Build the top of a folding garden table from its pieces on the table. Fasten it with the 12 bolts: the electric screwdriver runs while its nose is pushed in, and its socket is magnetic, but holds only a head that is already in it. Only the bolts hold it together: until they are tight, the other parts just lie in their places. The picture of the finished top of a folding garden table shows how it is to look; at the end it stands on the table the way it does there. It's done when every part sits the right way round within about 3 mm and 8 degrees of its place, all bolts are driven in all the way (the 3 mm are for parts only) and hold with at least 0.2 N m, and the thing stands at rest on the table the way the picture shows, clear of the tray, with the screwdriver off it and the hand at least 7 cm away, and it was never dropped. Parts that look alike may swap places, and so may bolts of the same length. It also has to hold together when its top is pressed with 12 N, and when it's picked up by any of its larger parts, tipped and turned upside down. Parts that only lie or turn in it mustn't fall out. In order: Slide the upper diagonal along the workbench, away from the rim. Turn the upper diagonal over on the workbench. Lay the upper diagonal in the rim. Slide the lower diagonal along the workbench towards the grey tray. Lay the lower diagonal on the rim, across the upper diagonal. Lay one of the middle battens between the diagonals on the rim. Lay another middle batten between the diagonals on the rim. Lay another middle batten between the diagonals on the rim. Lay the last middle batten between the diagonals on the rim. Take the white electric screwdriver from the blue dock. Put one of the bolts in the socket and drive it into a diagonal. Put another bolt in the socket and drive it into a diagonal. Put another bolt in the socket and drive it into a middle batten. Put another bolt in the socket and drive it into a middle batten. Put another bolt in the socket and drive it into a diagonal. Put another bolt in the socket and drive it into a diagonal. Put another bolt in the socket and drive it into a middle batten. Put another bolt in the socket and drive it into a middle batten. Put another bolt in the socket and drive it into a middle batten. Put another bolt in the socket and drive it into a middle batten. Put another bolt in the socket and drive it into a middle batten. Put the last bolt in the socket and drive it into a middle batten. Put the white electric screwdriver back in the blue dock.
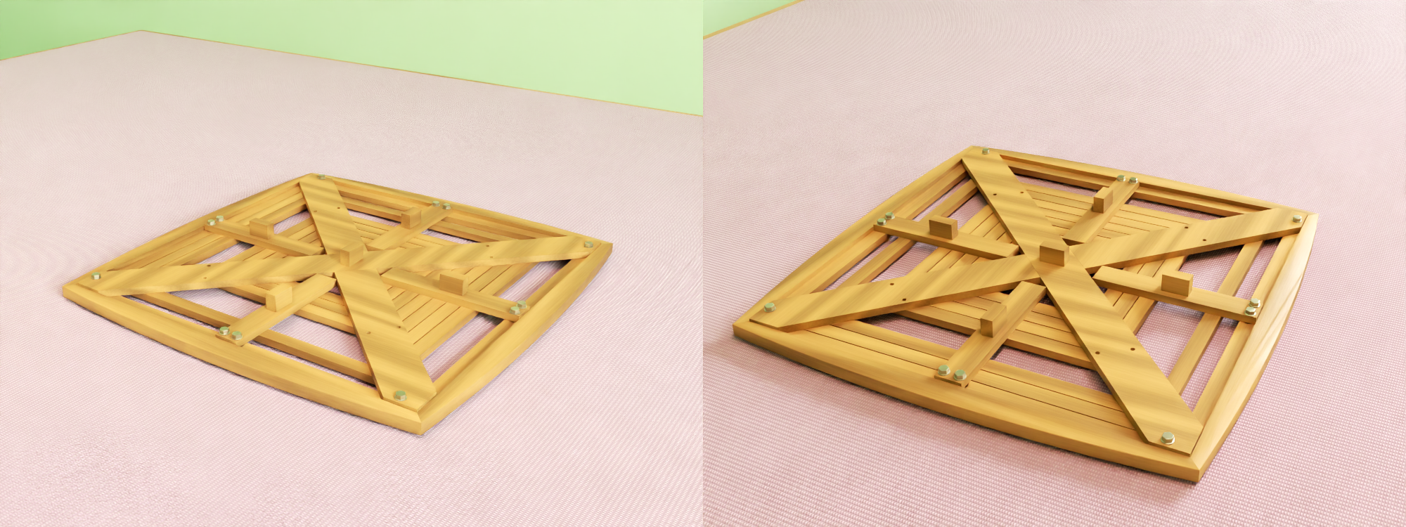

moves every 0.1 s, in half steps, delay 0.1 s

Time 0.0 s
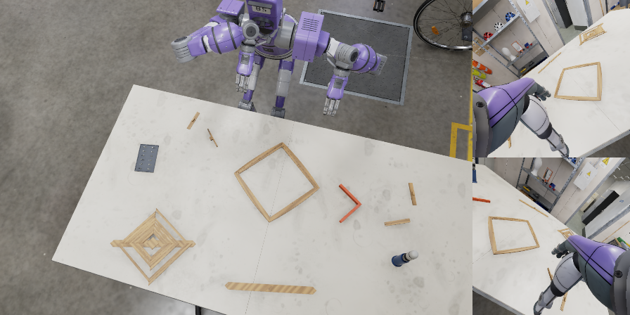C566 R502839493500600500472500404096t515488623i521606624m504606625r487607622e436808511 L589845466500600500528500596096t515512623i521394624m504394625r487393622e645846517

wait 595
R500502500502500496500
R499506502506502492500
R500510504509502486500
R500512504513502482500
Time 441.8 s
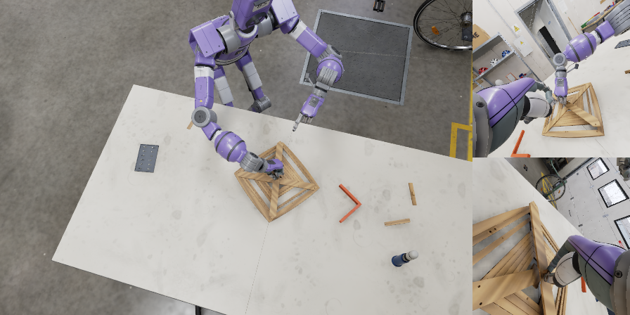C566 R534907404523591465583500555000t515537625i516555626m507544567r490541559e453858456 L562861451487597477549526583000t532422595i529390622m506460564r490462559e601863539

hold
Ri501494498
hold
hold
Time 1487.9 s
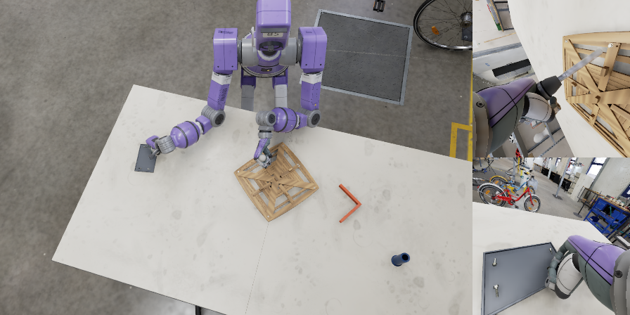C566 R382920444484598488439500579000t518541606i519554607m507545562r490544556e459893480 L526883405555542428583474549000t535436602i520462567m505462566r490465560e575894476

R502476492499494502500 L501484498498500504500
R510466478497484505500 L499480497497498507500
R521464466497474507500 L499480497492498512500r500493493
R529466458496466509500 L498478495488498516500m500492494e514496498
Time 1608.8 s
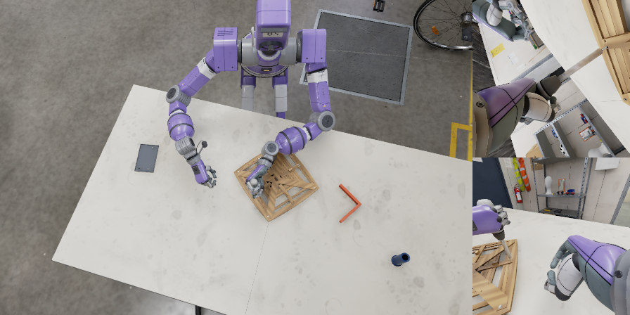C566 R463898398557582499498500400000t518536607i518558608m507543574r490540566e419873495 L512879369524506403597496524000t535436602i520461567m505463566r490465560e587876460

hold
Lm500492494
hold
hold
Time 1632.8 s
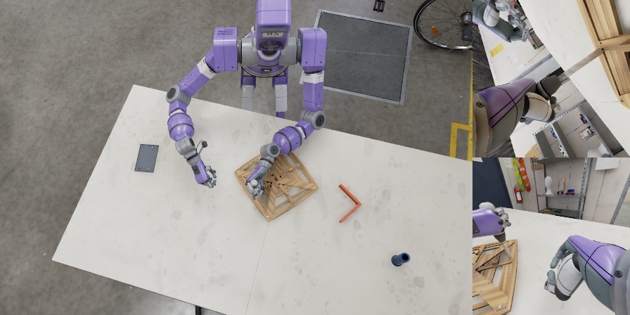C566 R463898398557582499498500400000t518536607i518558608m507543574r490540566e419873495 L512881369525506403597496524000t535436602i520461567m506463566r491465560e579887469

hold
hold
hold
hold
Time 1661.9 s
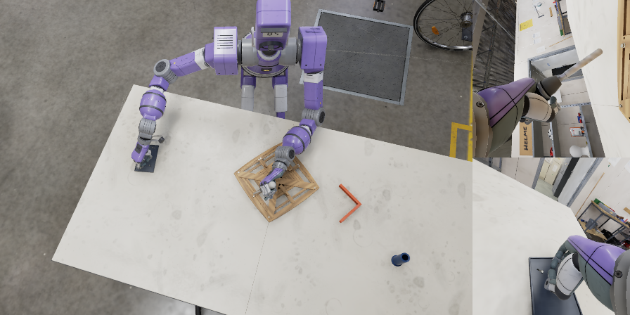C566 R377915427505600496439500421000t518539605i519557607m507543571r490540564e405860522 L526881366518522404591534525000t535436602i520461567m505462566r490465560e581893477

R515516492500486500500i500499499m500500497r500500497
R507518494m500500497r500500497
R503516499t500497502i500501502m500501503r500500504
R500510500 Li500492491
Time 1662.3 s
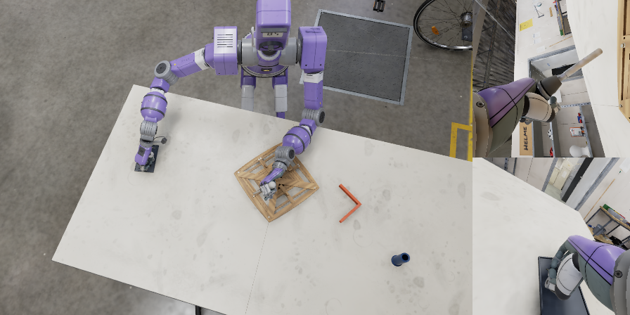C566 R379919426506600496444500417000t518539605i519556607m507544569r490540561e406862521 L526881366518523404591534525000t535436602i521461567m506462566r490465560e581893477

Lm499492494
Rm499500502
hold
Rm500500502
Rm500500501
hold
Lm500493493
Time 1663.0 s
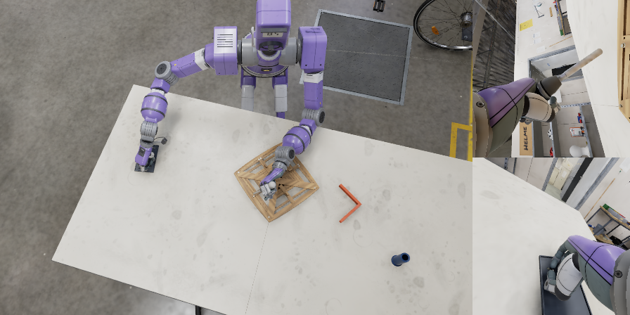C566 R379919426505600496443500418000t518536607i519557608m506544574r490540566e406862521 L526881366518522404591534525000t535436602i520461567m505462567r490465560e581893477

R500502500
hold
R500504500t500501500i500499500
Rt500502499i500498499
Rt500504498i500496498m500500498r500501498
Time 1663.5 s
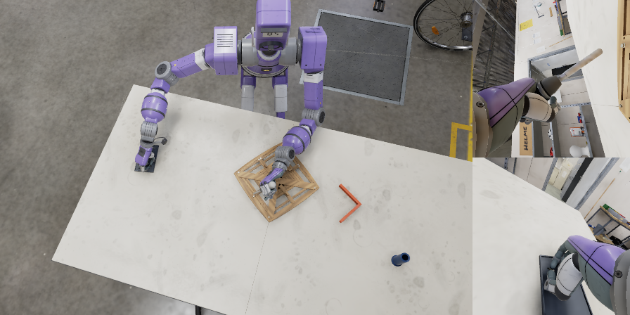C566 R379920426505600496443500418000t518537607i519557608m506544574r490540566e406862521 L526881366518522404591534525000t535436602i520461567m505462566r490465560e581893477

Rt501505497i501495497m500500497r500500497
Rm500500497 Lr499493493
R500502500m500500497r500500497
Ri500498499m500500497r500500497
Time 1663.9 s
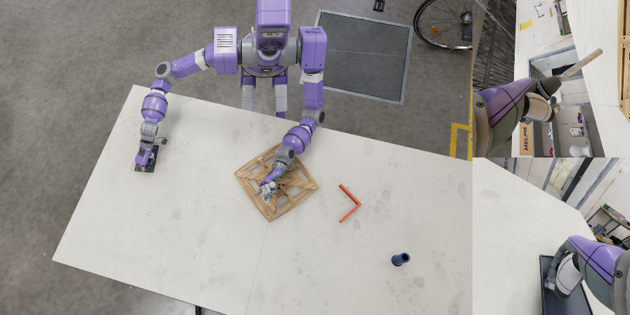C566 R379920426505600496443500418000t518540605i520554606m506544570r490540562e406862521 L526881366518522404591534525000t535436602i520461567m505463566r490465560e581893477

Rt500502500m500500497
R500502500m500500497r500500497
Rm500500497 Lm500492494
Ri501497499m500500497r500501497 Lr499492494
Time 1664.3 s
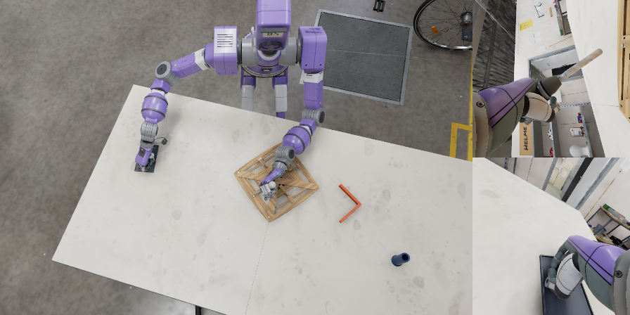C566 R379920426505600496443500418000t518540605i519554606m506544567r490540559e406862521 L526881366518522404591534525000t535436602i520461567m505463566r490465560e581893477

Rt500502499m500500497
Rr500501498
Rt500503499i500497499m500501498r500501499
Rr500501499
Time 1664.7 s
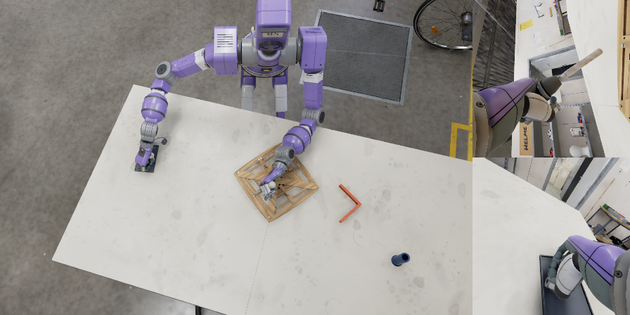C566 R379920426505600496443500418000t518540605i520553607m506544563r490542556e406862521 L526881366518522404591534525000t535436602i520461567m505462566r490465560e581893477

Rr500501499
hold
Lr500492494
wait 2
Re508518502
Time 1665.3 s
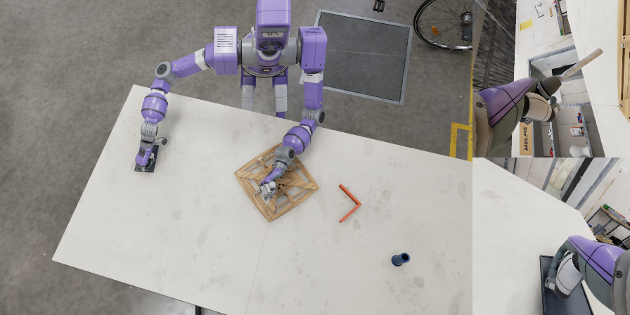C566 R379920426505600496444499417000t518540605i519553607m506545563r490543555e406862521 L526881366518522404591534525000t535436602i520461567m505462566r491465560e581893477

hold
hold
R501496503500498500500
R500484504500496500500
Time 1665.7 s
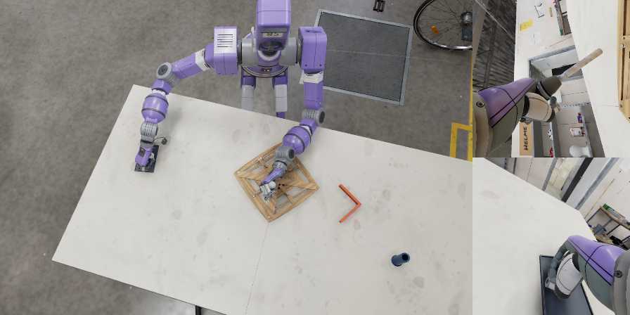C566 R379920426506600496443499417000t518540605i519553607m506545563r490543555e407864521 L526881366518522404591534525000t535436602i520461567m505462566r491465560e581894476

R497478505500488500500
R498484510500478500500i501496498
R496496518500470500500
R493498519500464500500
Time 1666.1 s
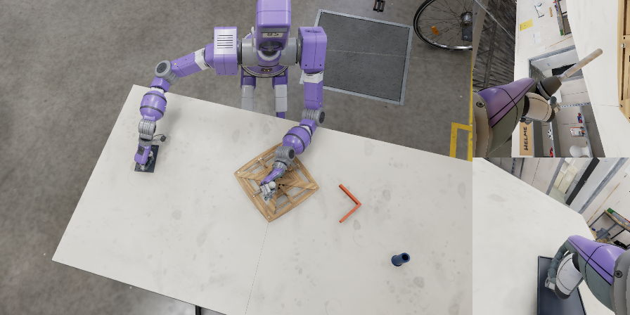C566 R379917427506600496453499412000t518540605i519553607m506545563r490543555e406861523 L526881366518522404591534525000t535436602i520461567m505462566r491465560e581894476

R493500519501462498500t500504498
R493498519500462500500
R495498520500464500500
R495498520500464500500
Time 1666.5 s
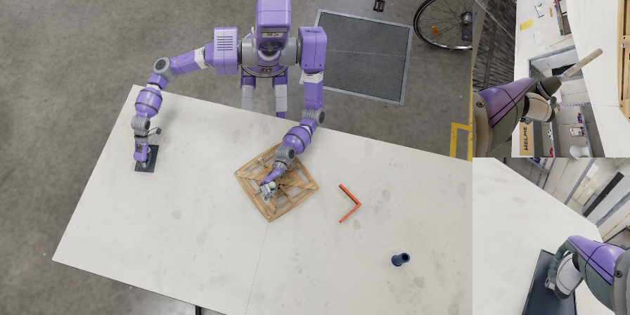C566 R378917431506600498478499402000t518540606i519553607m506545563r490543555e405859525 L526881366518522404591534525000t535436602i520461567m505462566r491465560e581894476

R496498518500462500500 Lr499492494
R494498517500462500500
R494498517500464500500
R496498518500464500500
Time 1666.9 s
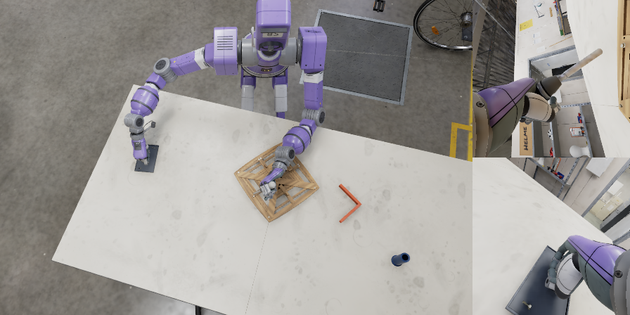C566 R377916435507600500504499400000t518540606i519553607m506545563r490543555e405860523 L526881366518522404591534525000t535436602i520461567m505462566r490465560e581894476

R497504516500470500500
R497510512500480500500
R499514506502490501500
R501516503
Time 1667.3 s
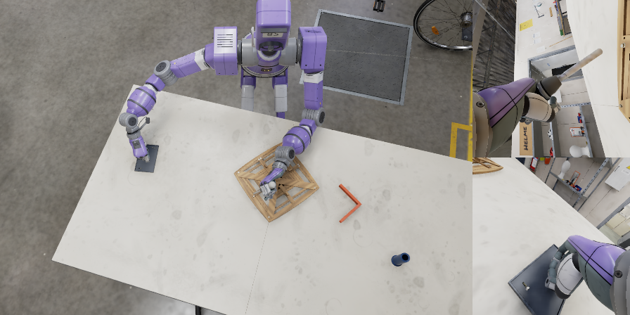C566 R376917438507600500522499402000t518540606i519553607m506545563r490543555e406861520 L526881366518523404591534525000t535436602i520461567m505462566r490465560e581894476

R500512500 Lm500493493
hold
hold
hold
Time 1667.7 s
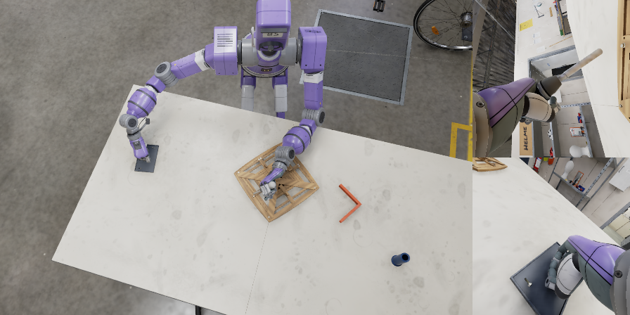C566 R376920438506600501524500403000t518540606i519553607m506545563r490543555e406862519 L526881366518523404591534525000t535436602i520461567m505462566r490465560e581894476

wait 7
Lr499493493
Li501492492
Lm500492494
hold
hold
hold
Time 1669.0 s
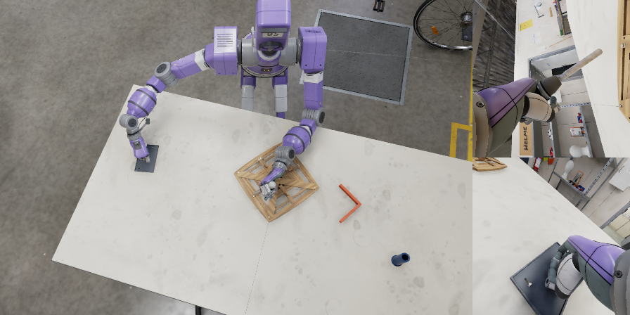C566 R376920438506600501524500403000t518540606i519553607m506545563r490543555e406862519 L526881366518522404591534525000t535436602i520461567m506462566r490465560e581894476

Lr499492494
Li501492491
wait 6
Lr500492494
hold
hold
hold
hold
hold
Lm500493493
hold
hold
hold
hold
hold
Lr499493494
hold
Li500492491
hold
hold
Rt500502499i500497499
Rt500501500i500499500
Rt500499500i500501500
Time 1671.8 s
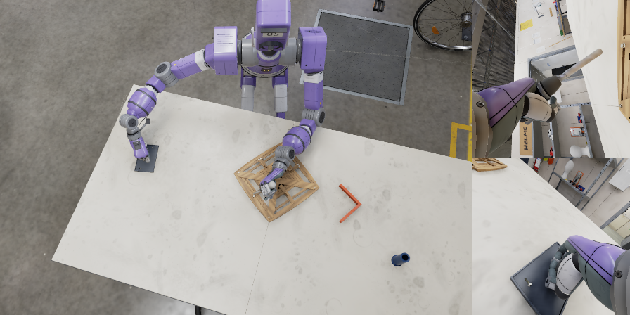C566 R376920438506600501524500403000t518540606i519553607m506545563r490543555e406862519 L526881366518522404591534525000t535436602i520461567m506462566r490465560e581894476

Rt500498500i500502500
Rt500497500i500503500
Ri500503500m500499503r500499503 Li501492490
Rm500498507r500498506
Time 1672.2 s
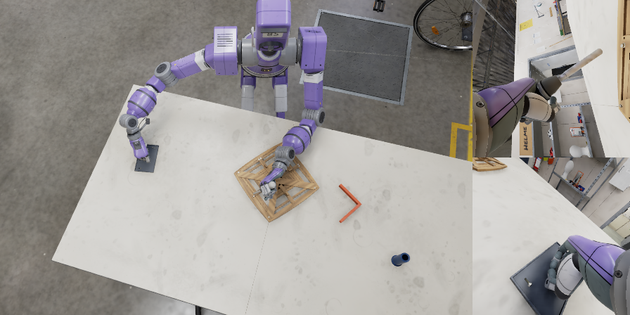C566 R376920438506600501524500403000t518538606i519555608m506545563r490543556e406862519 L526881366518522404591534525000t535436602i520461567m506462566r490465560e581894476

Ri499502500m500498508r500497507 Lm499492494
R500498500t500499500m500499507r500499506
R497488501500502500500m500501505r500500505
R495478502501508498500m500500502
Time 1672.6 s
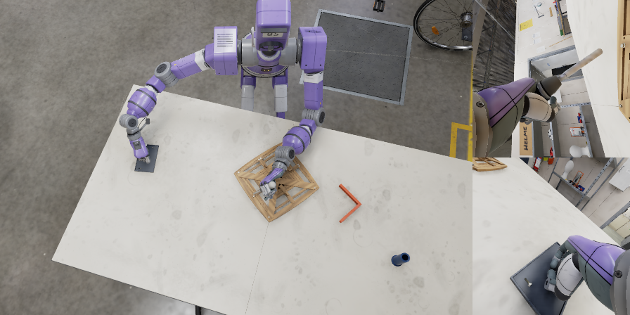C566 R376919438506600501523500403000t518537606i518558608m506543571r490540563e406861520 L526881366518523404591534525000t535436602i520461566m505462566r490465560e581894476

R486480502499518497500m500501502
R479490501499528497500
R474496503501536498500 Lm500492493
R471496504501538498500 Lr499493493
